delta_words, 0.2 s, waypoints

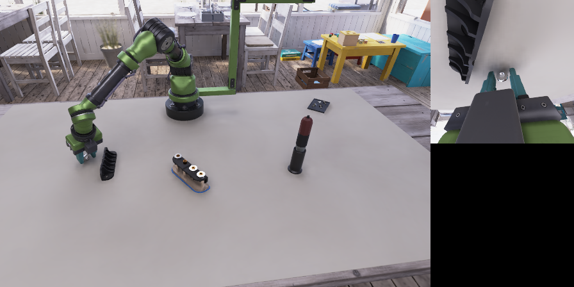R -436 584 708, -30 92 26, -66 -1 -75, 33. Camera 604, 1 60 80, 100 -1 0

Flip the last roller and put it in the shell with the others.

R right 2 down 1 near 2 tipaway 6 tipleft 7
